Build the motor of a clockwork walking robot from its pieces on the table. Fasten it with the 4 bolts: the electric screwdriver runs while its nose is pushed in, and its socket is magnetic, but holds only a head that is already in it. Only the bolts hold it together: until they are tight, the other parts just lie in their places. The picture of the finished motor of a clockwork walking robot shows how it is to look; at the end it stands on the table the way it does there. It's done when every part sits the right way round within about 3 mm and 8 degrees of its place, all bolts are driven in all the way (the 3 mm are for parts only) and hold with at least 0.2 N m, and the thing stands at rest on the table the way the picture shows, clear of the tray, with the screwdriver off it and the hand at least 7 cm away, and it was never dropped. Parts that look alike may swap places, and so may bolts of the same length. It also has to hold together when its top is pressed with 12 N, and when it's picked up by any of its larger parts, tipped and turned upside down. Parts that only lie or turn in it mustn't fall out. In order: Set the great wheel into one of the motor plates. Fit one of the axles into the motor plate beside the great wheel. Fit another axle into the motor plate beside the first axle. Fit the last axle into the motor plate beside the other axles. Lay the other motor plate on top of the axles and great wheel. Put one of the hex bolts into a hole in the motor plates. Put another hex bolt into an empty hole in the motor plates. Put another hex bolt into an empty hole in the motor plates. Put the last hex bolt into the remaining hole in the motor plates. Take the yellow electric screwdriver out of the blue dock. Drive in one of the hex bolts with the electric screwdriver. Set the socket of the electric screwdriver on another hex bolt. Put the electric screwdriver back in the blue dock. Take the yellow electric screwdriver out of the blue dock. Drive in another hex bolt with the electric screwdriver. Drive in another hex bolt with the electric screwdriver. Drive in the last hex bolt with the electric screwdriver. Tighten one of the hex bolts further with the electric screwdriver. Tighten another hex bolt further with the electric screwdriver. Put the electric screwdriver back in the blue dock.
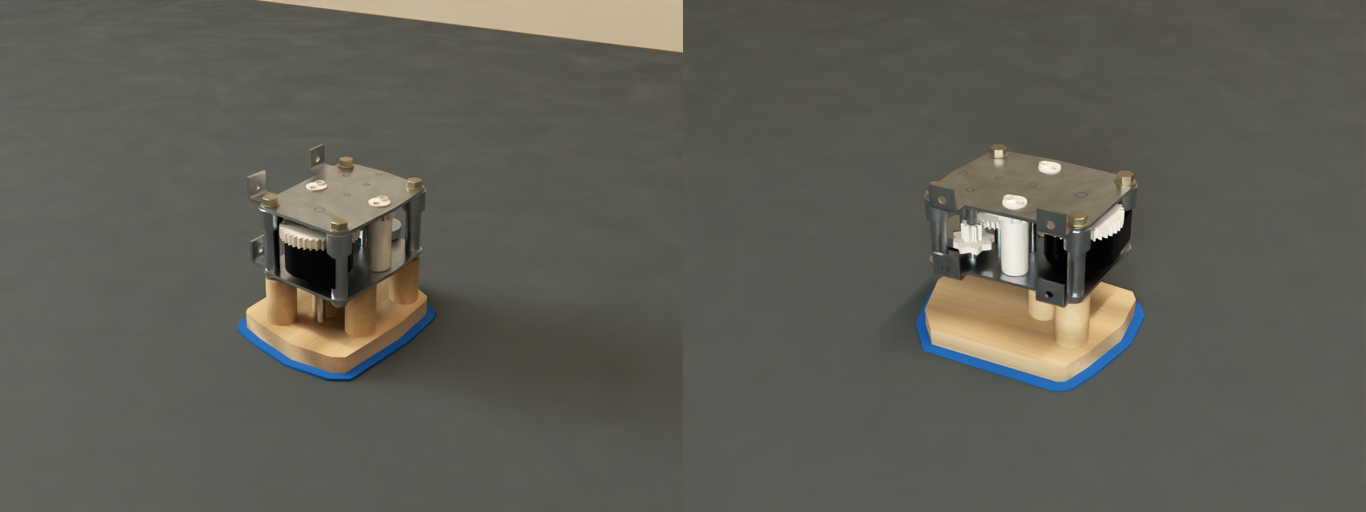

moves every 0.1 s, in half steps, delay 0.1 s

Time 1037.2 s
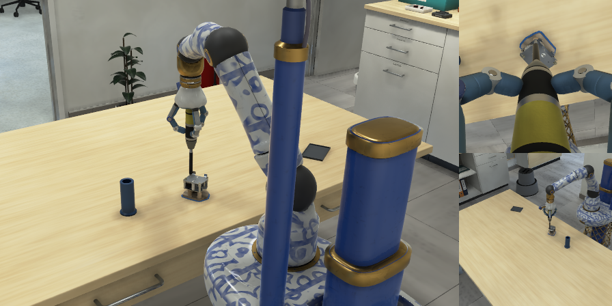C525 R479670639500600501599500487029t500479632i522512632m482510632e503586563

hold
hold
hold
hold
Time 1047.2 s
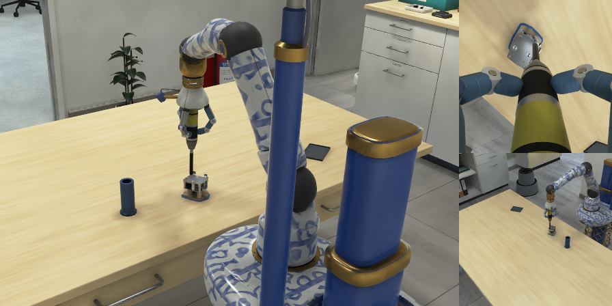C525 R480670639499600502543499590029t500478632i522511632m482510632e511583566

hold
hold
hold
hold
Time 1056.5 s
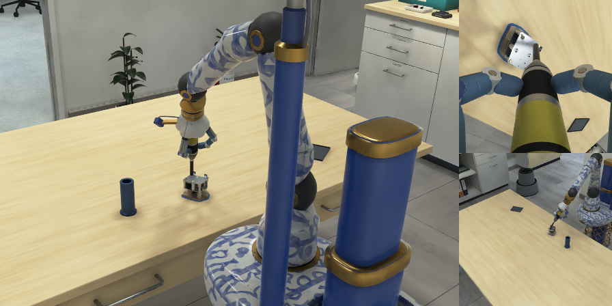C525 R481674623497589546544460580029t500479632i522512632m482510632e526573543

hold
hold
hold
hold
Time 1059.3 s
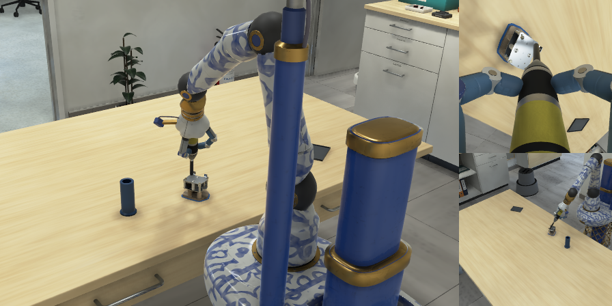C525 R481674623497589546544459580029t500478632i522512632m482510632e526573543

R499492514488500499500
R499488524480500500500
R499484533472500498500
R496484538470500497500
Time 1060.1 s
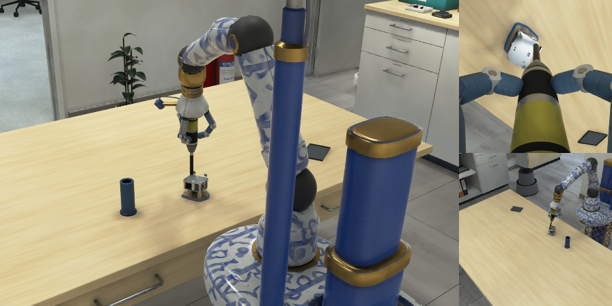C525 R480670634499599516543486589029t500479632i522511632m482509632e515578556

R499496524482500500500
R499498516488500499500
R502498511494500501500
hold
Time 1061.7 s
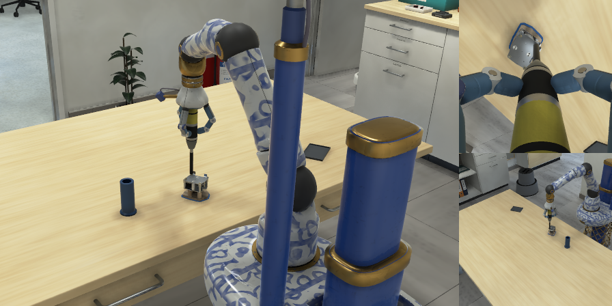C525 R480670639500600500543500590029t500479632i522511632m482510632e509584566

hold
hold
hold
hold
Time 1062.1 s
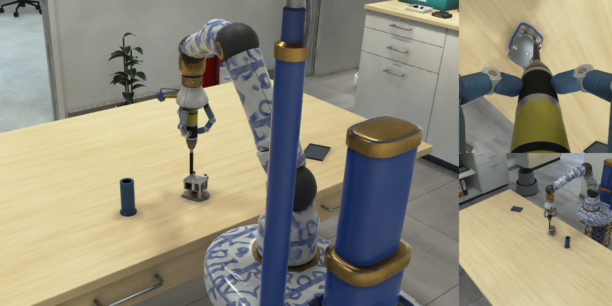C525 R480670639500600500543500590029t500479632i522512632m482510632e509584566

hold
hold
hold
hold
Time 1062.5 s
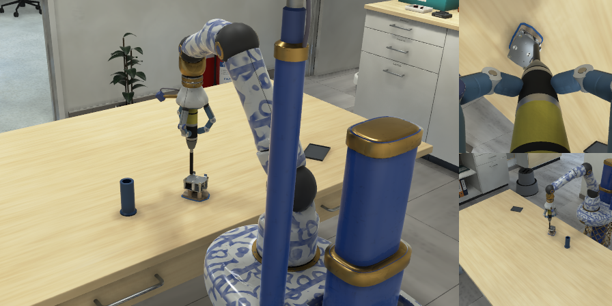C525 R480670639500600500543500590029t500479632i522512632m482510632e509584566

hold
hold
hold
hold
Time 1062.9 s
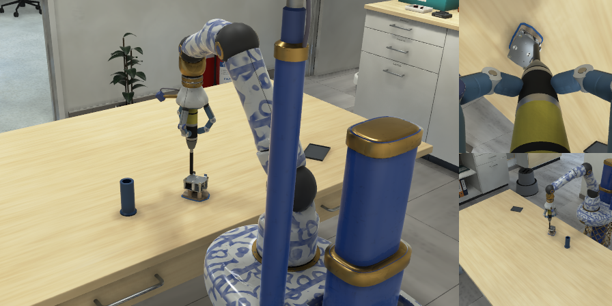C525 R480670639500600500543500590029t500479632i522512632m482510632e509584566

hold
hold
hold
hold
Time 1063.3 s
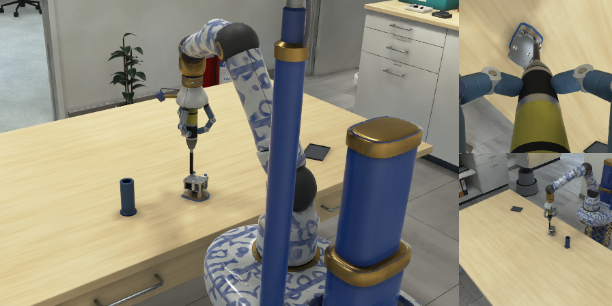C525 R480670639500600500543500590029t500479632i522512632m482510632e509584566

hold
hold
hold
hold
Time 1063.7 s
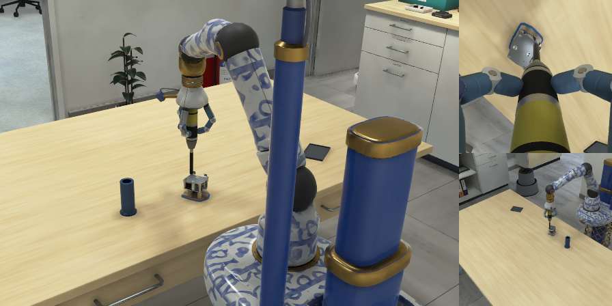C525 R480670639500600500543500590029t500479632i522512632m482510632e509584566

hold
hold
hold
hold
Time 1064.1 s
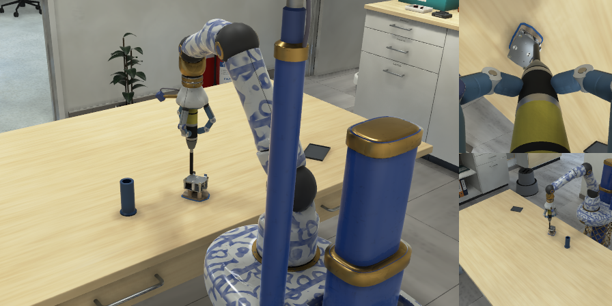C525 R480670639500600500543500590029t500479632i522512632m482510632e509584566

hold
hold
hold
hold
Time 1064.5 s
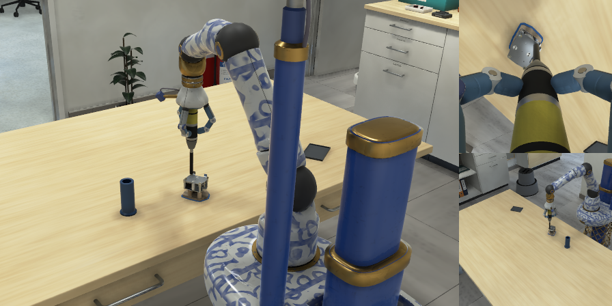C525 R480670639500600500543500590029t500479632i522512632m482510632e509584566

hold
hold
hold
hold
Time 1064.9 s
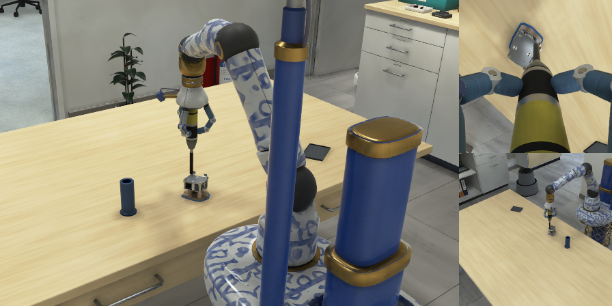C525 R480670639500600500543500590029t500479632i522512632m482510632e509584566

hold
hold
hold
hold
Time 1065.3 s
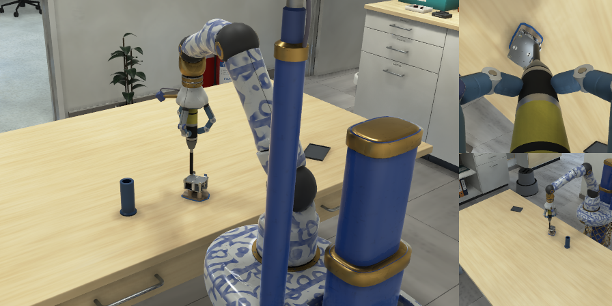C525 R480670639500600500543500590029t500479632i522512632m482510632e509584566

hold
hold
hold
hold
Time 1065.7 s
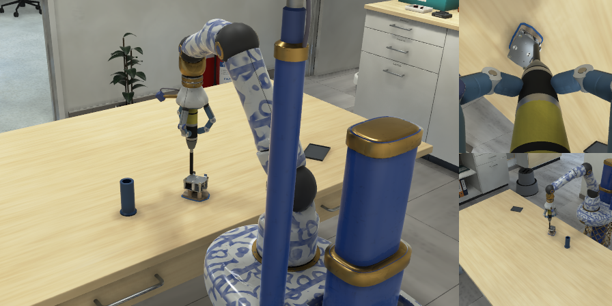C525 R480670639500600500543500590029t500479632i522512632m482510632e509584566

hold
hold
R500496500
hold
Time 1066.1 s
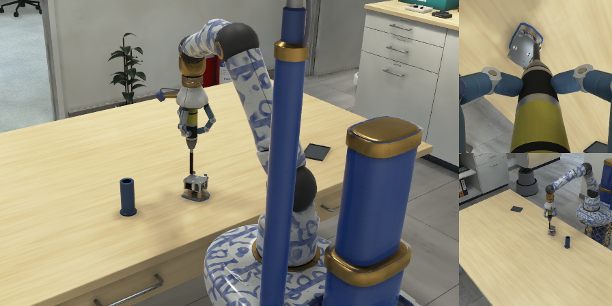C525 R480670639500600500543500590029t500479632i522512632m482510632e509584566

hold
R500500500
hold
hold
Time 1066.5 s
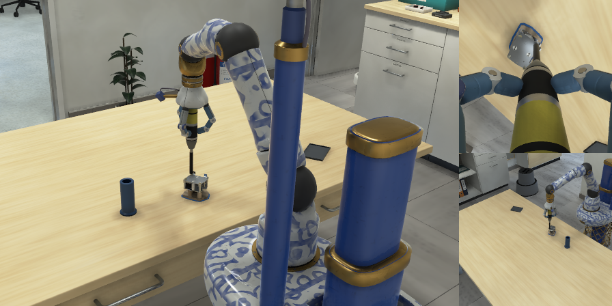C525 R480670639500600501543500590029t500479632i522512632m482510632e509584566

hold
hold
hold
hold
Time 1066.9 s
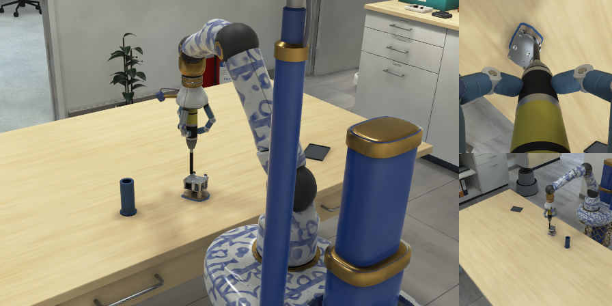C525 R480670639500600500543500590029t500479632i522512632m482510632e509584566

hold
hold
hold
hold
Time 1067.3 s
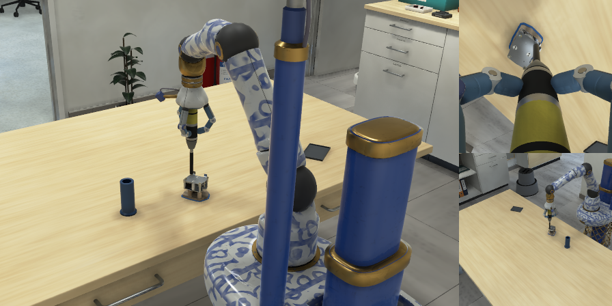C525 R480670639500600500543500590029t500479632i522512632m482510632e509584566

hold
hold
hold
hold
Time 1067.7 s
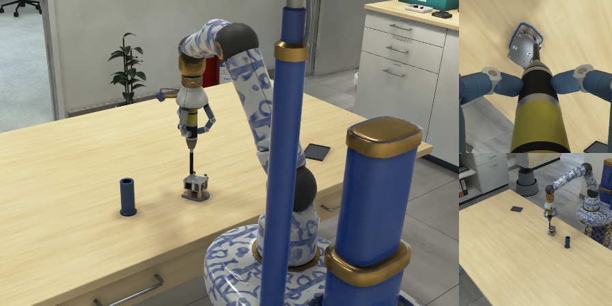C525 R480670639500600500543500590029t500479632i522512632m482510632e509584566

hold
hold
hold
Rt500515490
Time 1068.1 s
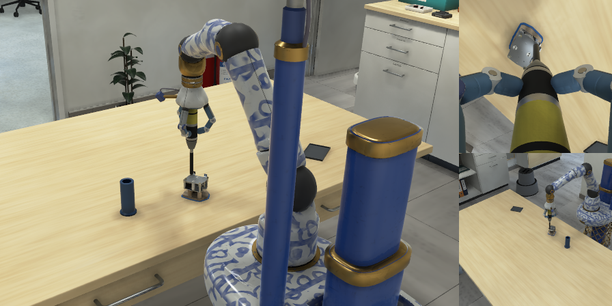C525 R480670639500600500543500590029t500479632i522512632m482510632e509584566

hold
hold
Rm520490484
hold
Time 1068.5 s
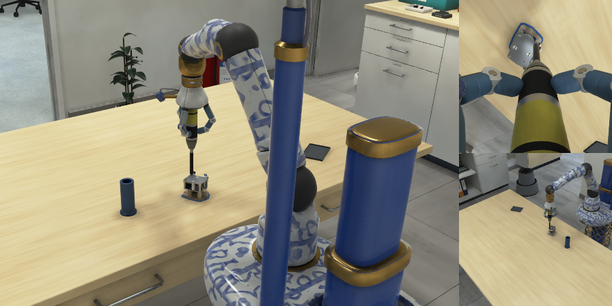C525 R480670639500600500543500590029t500479632i522512632m482510632e509584566

hold
hold
hold
hold
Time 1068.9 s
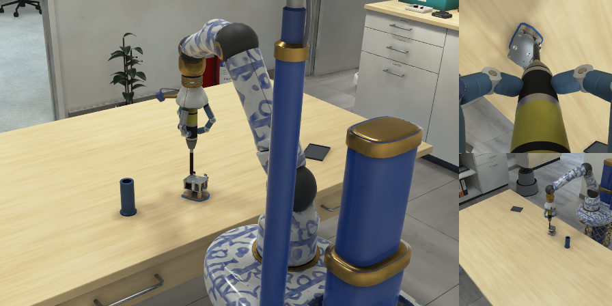C525 R480670639500600500543500590029t500479632i522512632m482510632e509584566

hold
hold
R500498500502504500500
R500498500502518500500
